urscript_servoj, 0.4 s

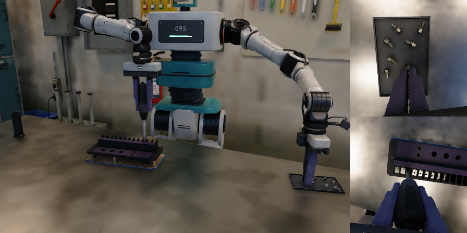R joints 101 22 -104 97 -81 79 72, 447 -63 198, 0 1 -100, 1 -100 -1, 33. L joints 54 50 -58 48 -109 78 96, 518 513 16, 0 0 -100, 98 20 0, 4. Torso joints 395. Base. Camera 1460 332 495, -92 -25 -29, -26 97 0
servoj([1.7594, 0.3883, -1.8162, 1.6903, -1.4132, 1.3777, 1.2569]) # right
rq_move(189) # right
servoj([0.9468, 0.8648, -1.0075, 0.8458, -1.9051, 1.3584, 1.6778]) # left
rq_move(247) # left
set_torso([0.395])
set_base([0.000, 0.000, 0.0000])

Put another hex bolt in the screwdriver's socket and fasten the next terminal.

servoj([1.7587, 0.3787, -1.8137, 1.6799, -1.4114, 1.3802, 1.2565]) # right
rq_move(255) # right
servoj([0.9478, 0.8636, -1.0081, 0.8444, -1.9049, 1.3595, 1.6772]) # left
rq_move(255) # left
set_base([0.000, 0.000, 0.0001])
